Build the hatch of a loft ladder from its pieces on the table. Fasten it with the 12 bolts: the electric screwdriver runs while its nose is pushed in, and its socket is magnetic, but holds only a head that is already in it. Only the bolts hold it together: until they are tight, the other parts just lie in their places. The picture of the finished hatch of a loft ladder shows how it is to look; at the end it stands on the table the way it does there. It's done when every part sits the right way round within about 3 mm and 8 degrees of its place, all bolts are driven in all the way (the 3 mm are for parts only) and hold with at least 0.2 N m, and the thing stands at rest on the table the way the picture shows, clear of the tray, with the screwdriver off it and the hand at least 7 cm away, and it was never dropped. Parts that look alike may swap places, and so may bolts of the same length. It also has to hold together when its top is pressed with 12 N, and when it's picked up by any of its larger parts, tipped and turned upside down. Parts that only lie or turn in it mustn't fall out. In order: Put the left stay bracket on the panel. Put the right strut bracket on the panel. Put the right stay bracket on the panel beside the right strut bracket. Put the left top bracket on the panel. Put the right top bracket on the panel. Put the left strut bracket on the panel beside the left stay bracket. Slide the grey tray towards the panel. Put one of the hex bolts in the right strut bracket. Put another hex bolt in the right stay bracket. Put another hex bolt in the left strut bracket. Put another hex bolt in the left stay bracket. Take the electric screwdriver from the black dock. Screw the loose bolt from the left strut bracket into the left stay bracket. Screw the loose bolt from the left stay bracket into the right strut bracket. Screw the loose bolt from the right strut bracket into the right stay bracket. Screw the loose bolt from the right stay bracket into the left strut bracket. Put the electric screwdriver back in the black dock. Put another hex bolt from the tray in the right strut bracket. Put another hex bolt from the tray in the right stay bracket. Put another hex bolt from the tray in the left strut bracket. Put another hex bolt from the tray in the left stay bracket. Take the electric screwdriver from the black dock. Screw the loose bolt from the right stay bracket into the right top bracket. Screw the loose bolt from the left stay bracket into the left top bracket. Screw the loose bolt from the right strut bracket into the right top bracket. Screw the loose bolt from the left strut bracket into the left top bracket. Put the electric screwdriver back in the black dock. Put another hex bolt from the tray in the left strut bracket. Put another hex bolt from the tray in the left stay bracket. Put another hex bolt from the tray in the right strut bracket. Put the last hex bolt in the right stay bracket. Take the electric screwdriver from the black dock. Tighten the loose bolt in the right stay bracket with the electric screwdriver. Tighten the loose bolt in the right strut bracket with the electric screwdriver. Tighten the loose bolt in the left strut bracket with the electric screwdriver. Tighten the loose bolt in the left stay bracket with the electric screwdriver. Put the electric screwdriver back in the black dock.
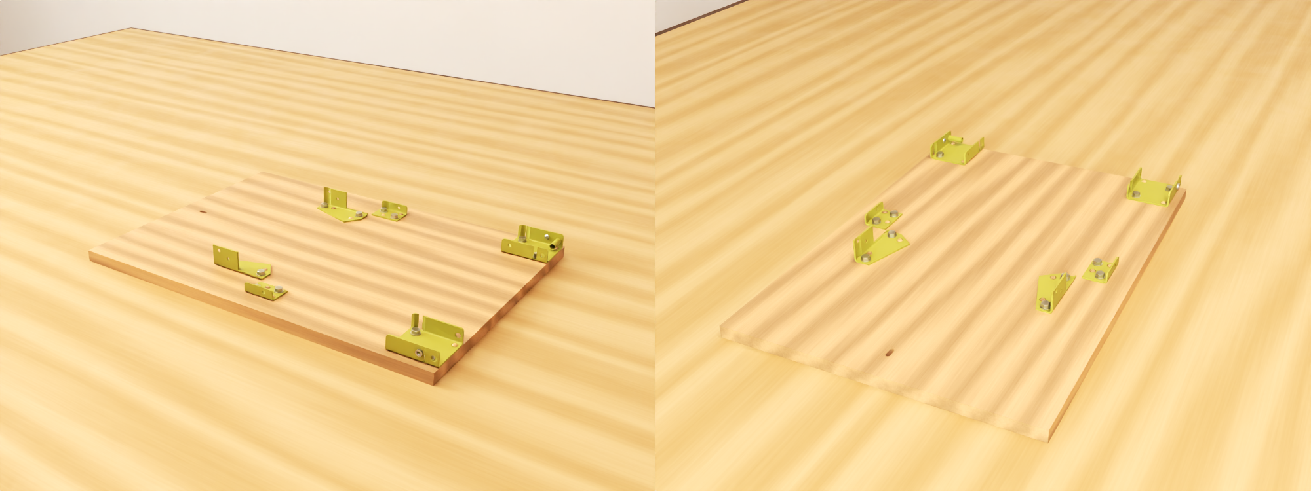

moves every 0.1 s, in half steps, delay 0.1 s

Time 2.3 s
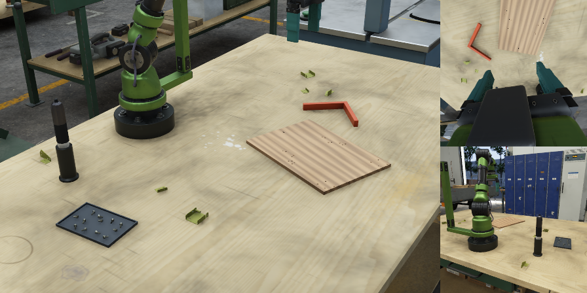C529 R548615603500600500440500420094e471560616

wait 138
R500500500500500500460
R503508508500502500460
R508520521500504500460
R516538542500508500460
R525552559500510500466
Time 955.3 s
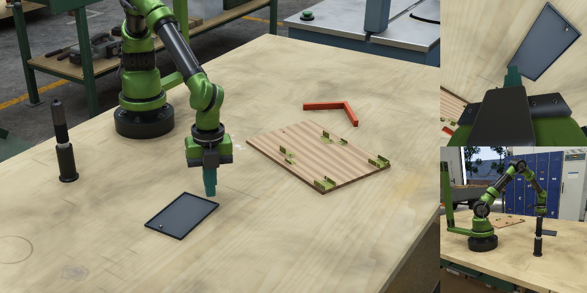C529 R487676515500600500401500487000e450575569

R419502449499516501500
R416506449500514500500
R425510454500514500500e482518481
R439514465500512500500e500516486
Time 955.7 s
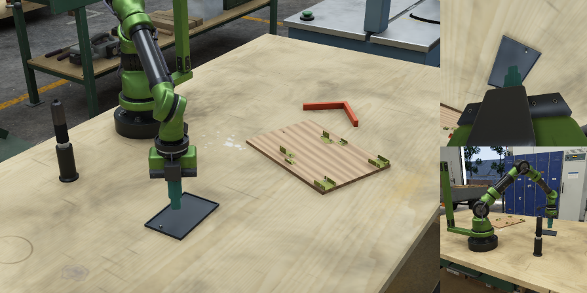C529 R468676504500600500400500498000e443578565

R463512479500506500500
R480508489499504501500
hold
R499500499
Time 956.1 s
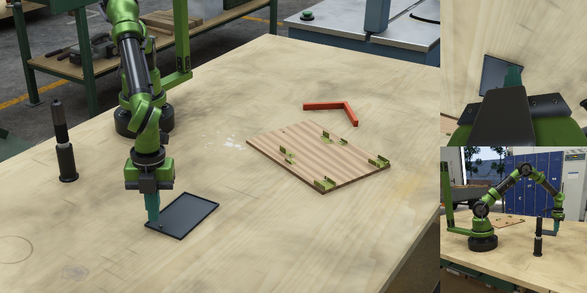C529 R459679499500600500400500505000e442580563

hold
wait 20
R500502500
R499506501
R499512501
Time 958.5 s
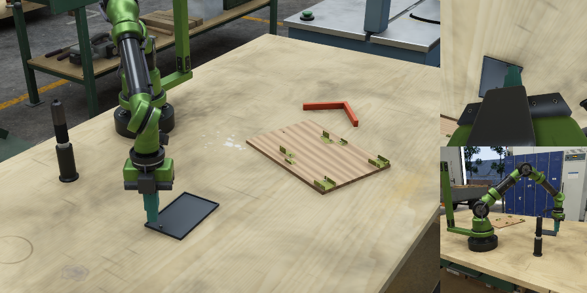C529 R459679499500600500400500505000e442580563

R500518500
R500522500
R499518501
R500510500
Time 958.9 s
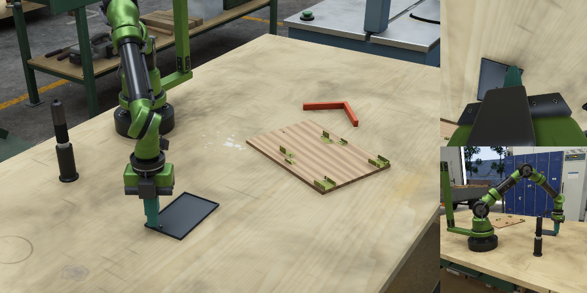C529 R459682499500600500400500505000e443582562

R500504500
R500502500
hold
hold
hold
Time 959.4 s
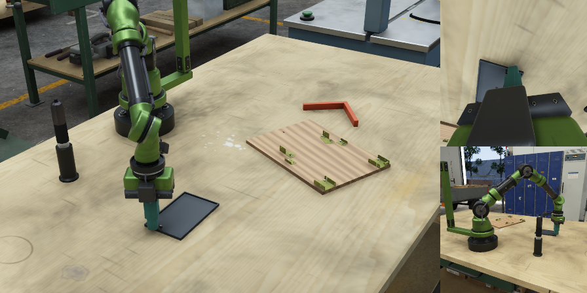C529 R459684499500600500400500505000e443582561

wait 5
R501500499
R503500500501502499500
R506500503501512499500
R506500503500526500500
R506500503500534500500
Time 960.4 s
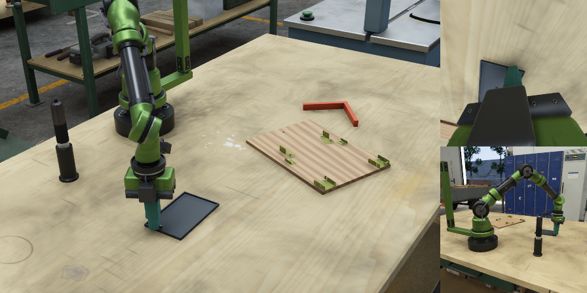C529 R459684499500600500401500512000e443582561

R504502504500536500500
R504502504500536500500
R506500503500536500500
R507500501500538500500
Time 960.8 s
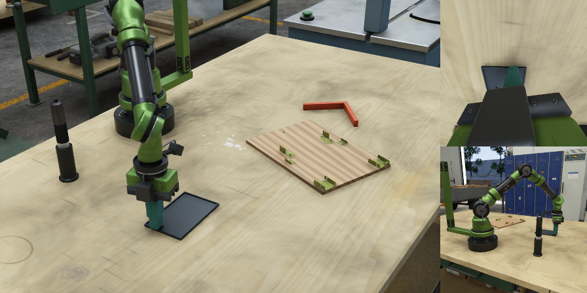C529 R460684500500600500408500538000e446582562

R504500501500538500500
R504500501500536500500
R504500501500534500500
R504496501500526500500
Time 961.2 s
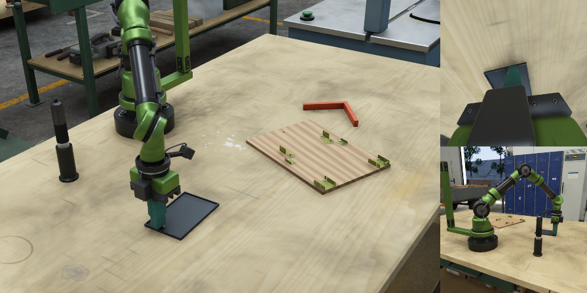C529 R462684500500600500422500562000e448582562

R499492501500514500514
R498486496497504503511
R497480489493500507500
R497476480488500510500
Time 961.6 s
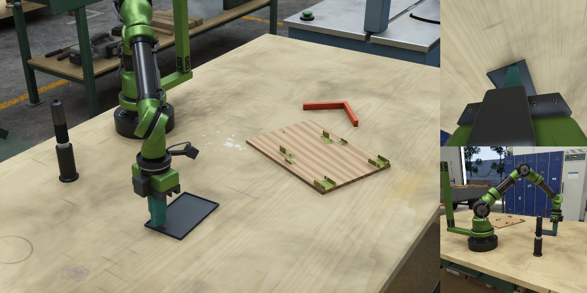C529 R462682500499600499428500570000e450581563

R496474475485500513500
R498480476488500513500
R497488483490500510500
R497494492
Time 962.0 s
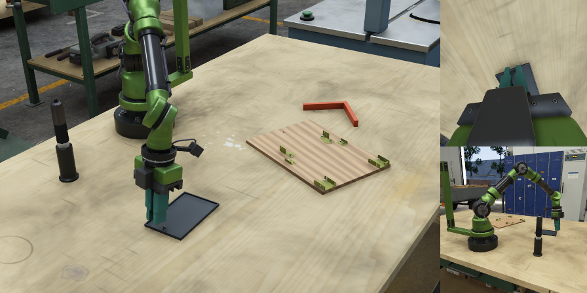C529 R461677495490599489428500570011e454579566

hold
hold
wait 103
R501502501499498501500
R506506503495490506500
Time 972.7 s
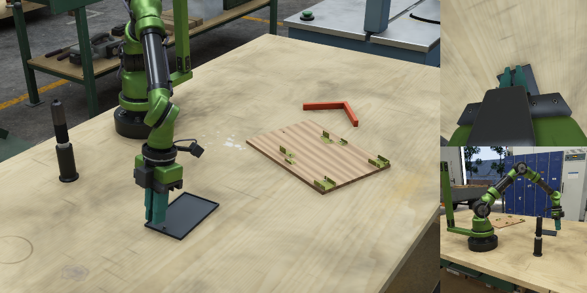C529 R461676494488599488428500570011e455579566

R509508505490482507500
R509506505490482507500
R507504504492488506500
R506502503497494503500
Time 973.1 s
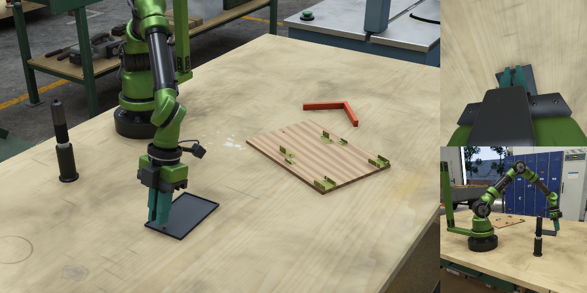C529 R462678495485597481422500562011e457577568

hold
hold
hold
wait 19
R500500500499500501500
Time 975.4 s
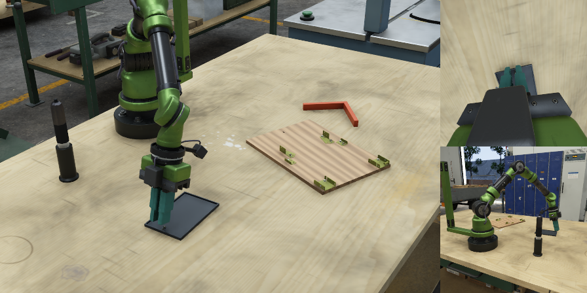C529 R463678495485597480420500560011e458577569

R500502500493500504500
R500504500488500507500
R499504501479500516500
R500506500471500522500
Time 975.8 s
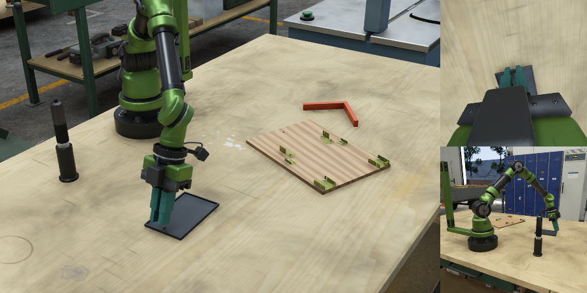C529 R462679495480594473420500560011e460576570

R501506501467500524500
R503508503465500525500
R503508503468500525500
R501508501472500521500
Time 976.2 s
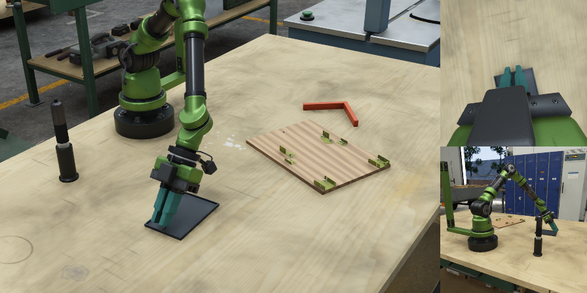C529 R463680496464580452420500560011e478579578

R501508501481500512500
R501508501489500506500
R500508500
R500508500
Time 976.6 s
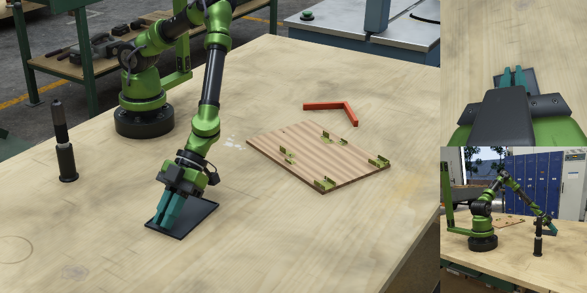C529 R463682496458570442420500560011e494588585

R500506500
hold
hold
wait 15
R501504501501500501489
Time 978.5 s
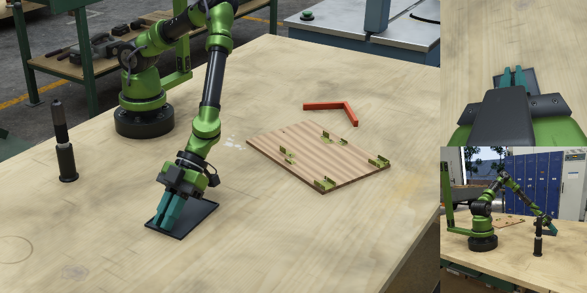C529 R463682496457569442420501560011e495589585

hold
hold
hold
R499504501
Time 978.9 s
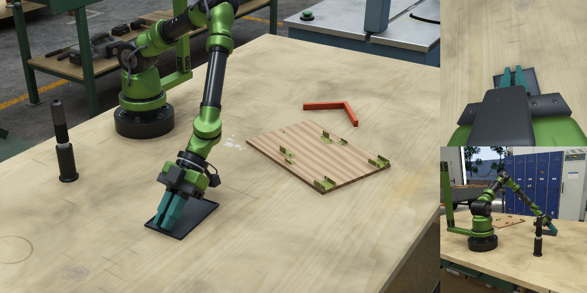C529 R463682496457569442420500560009e495589585

Re494498495
hold
hold
hold
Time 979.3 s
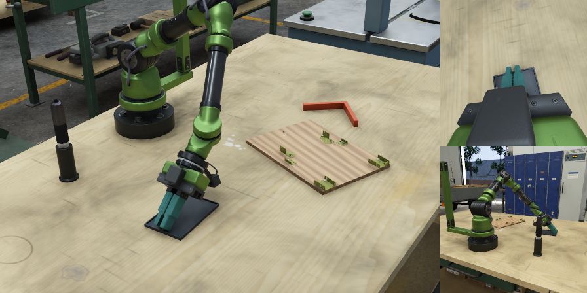C529 R463682496457569442420500559006e495589585

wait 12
R497502503
R497496503
R500488503501498499500
R514476505503490497500
R530466515507480496500
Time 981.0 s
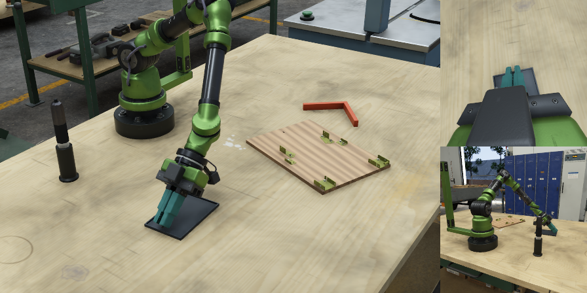C529 R463681496458570442419500558006e494587585

R549464524511466494500
R565468533515454492500
R576480541520446494500
R579490544521442495500
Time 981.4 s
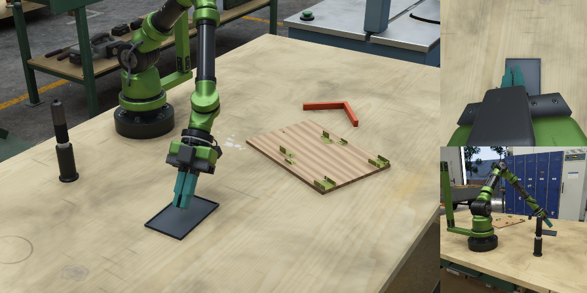C529 R475673502479577440406500533006e485575591

R579498547523442496500
R579500550523442499500
R578500551521442501500
R577500553523442502500
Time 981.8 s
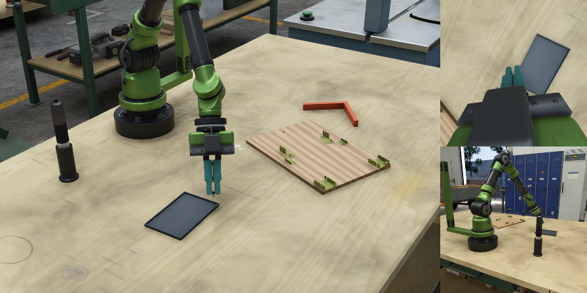C529 R493673513505586450401499489006e468566589

R577502556523442505500
R576504560520442508500
R573504563519442509500
R570504563519442512500
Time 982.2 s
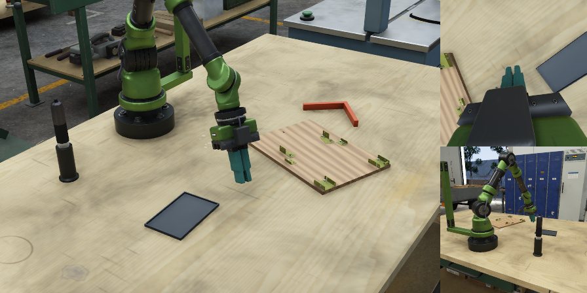C529 R509673526518593469415499447006e457566583

R567504566516442515500
R566504567515442517500
R563504567513442518500e526528472
R562504566510442518500
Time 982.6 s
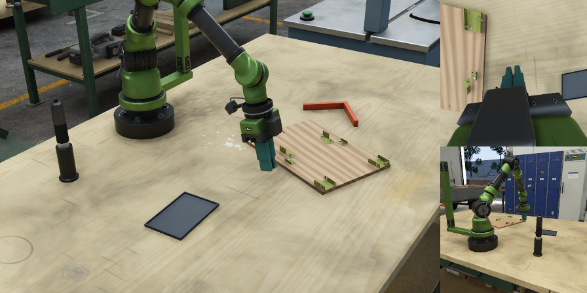C529 R524674540516598489446500416006e459570577

R560510567509442520500
R557518570506444520500
R549522565502450518500
R540524554502456516500
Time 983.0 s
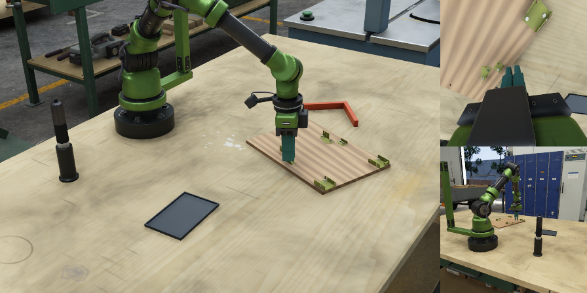C529 R537676555503600499486500401006e469577574

R527520536502470510500
R513510518500486506500
R506502505
R501502501
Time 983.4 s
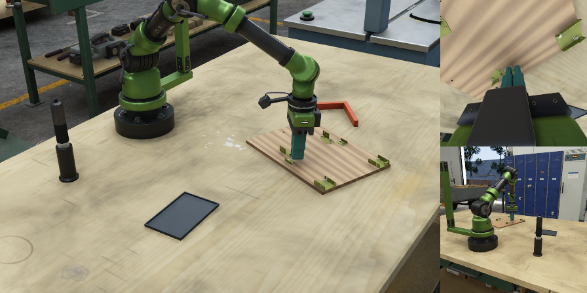C529 R542679562496600500505500400006e478582575

hold
hold
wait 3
R500500500500498500500
hold
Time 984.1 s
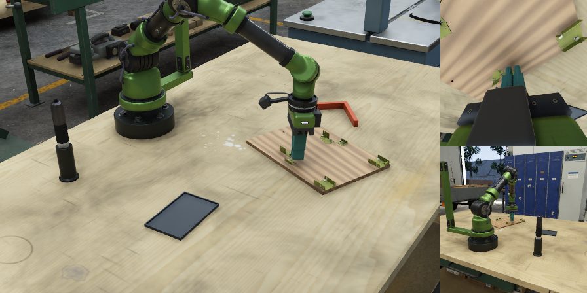C529 R542680562496600500505500400006e478582575

R500500500500500500500
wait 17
R500502500
R501508499
R501512499
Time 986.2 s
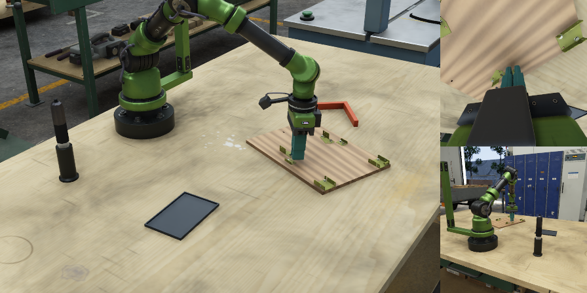C529 R542680562496600500505500400006e478582575

R500510500
hold
R500502500
R500502500
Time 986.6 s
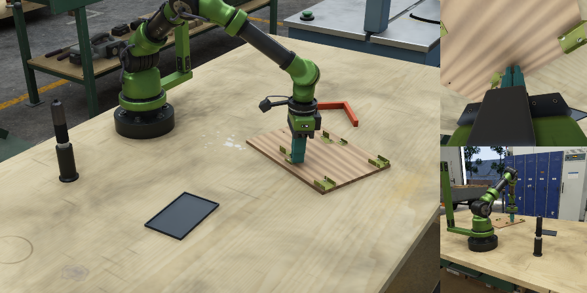C529 R542682562496600500505500400006e479583574

R500504500
R500504500
R501504499
hold
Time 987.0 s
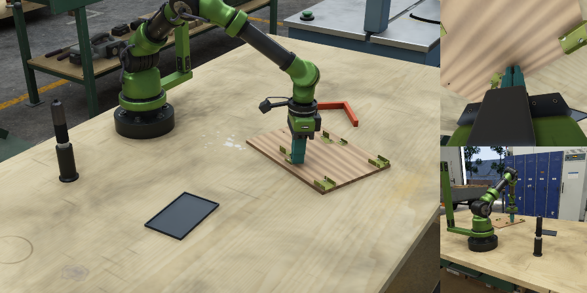C529 R542683562496600500505500400006e479583574

hold
hold
hold
hold
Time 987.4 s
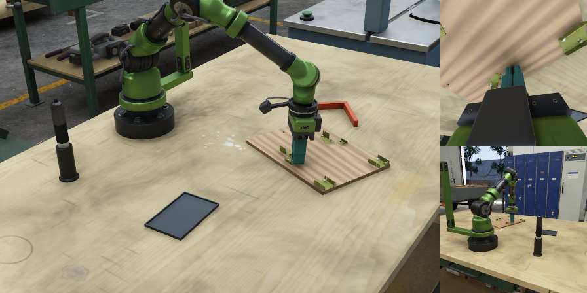C529 R542683562496600500505500400006e480584574

hold
hold
hold
hold
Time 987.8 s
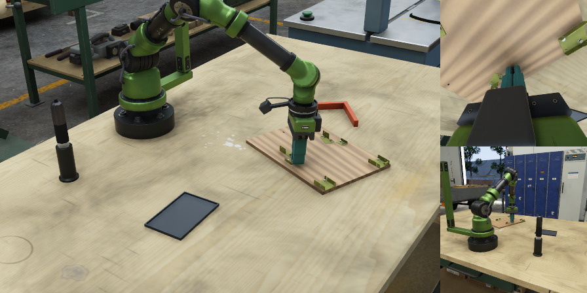C529 R542683562496600500505500400006e480584574

hold
hold
hold
hold
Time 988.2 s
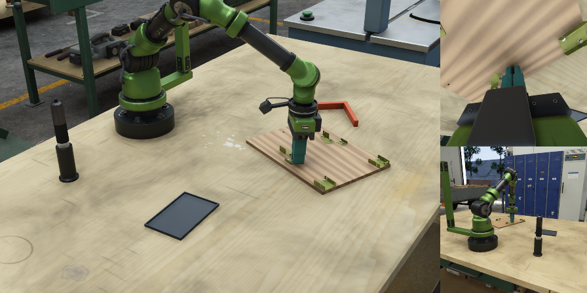C529 R542683562496600500505500400006e480584574

hold
hold
hold
hold
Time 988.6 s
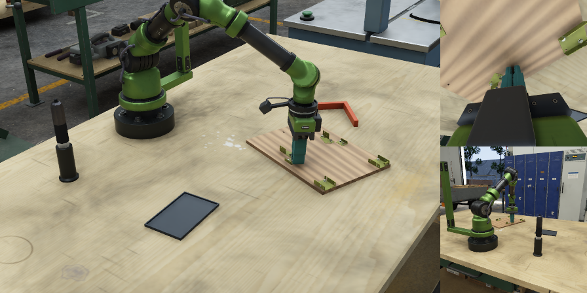C529 R542683562496600500505500400006e480584574

hold
hold
hold
hold
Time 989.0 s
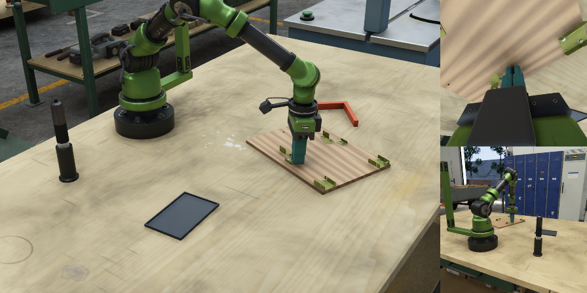C529 R542683562496600500505500400006e480584574

hold
hold
hold
hold
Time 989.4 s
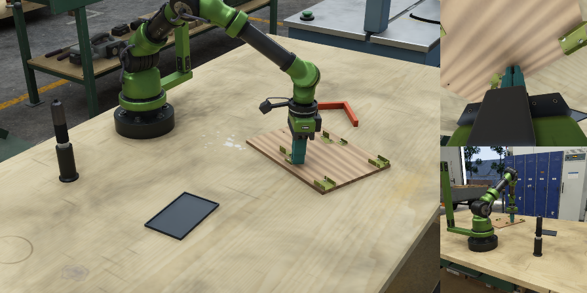C529 R542683562496600500505500400006e480584574

hold
hold
hold
hold
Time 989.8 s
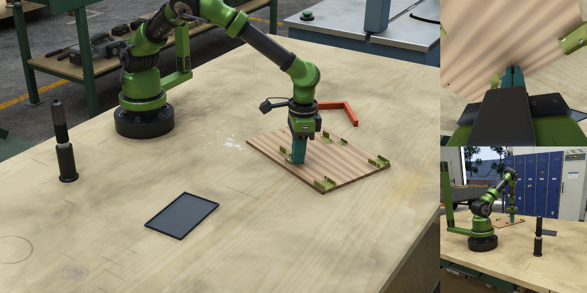C529 R542683562496600500505500400006e480584574

hold
hold
hold
hold
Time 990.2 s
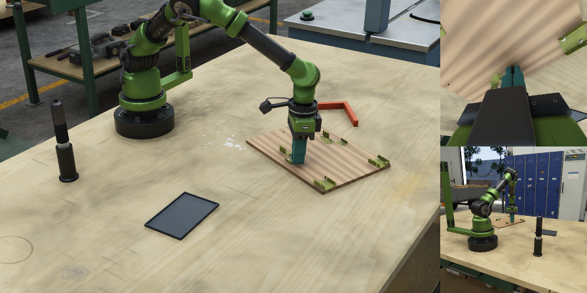C529 R542683562496600500505500400006e480584574

hold
hold
hold
hold
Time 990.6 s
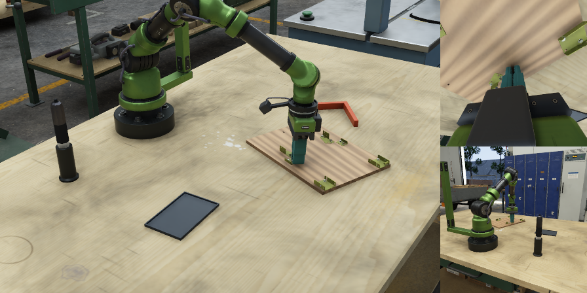C529 R542683562496600500505500400006e480584574

hold
hold
hold
hold
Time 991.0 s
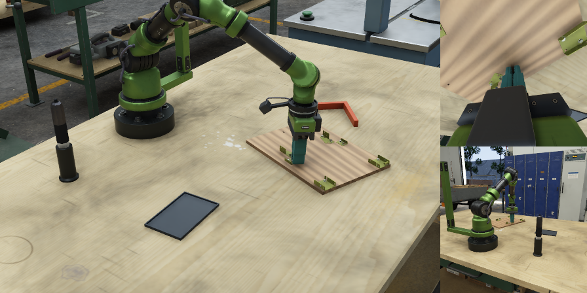C529 R542683562496600500505500400006e480584574

hold
hold
hold
hold
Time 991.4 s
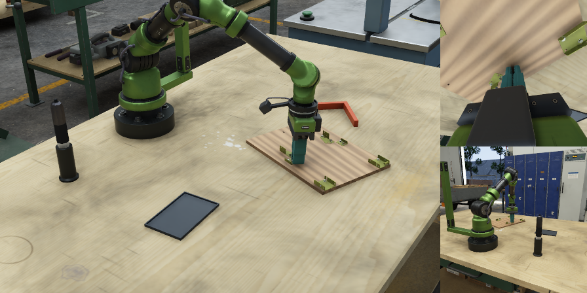C529 R542683562496600500505500400006e480584574

hold
hold
hold
hold
